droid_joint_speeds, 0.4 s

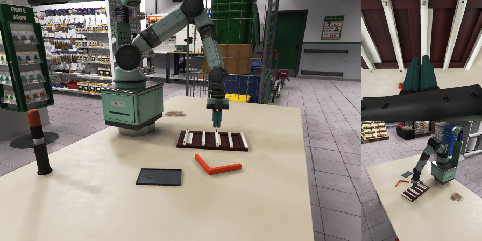R joints -34 51 -26 116 22 18 57, 430 20 86, 7 -21 -98, 89 46 -4, 6. Camera 700 -980 450, -39 86 -32, 91 41 0

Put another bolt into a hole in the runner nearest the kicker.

[-0.96, 0.49, -0.51, -0.32, -0.10, 0.10, 0.51, 1.00]
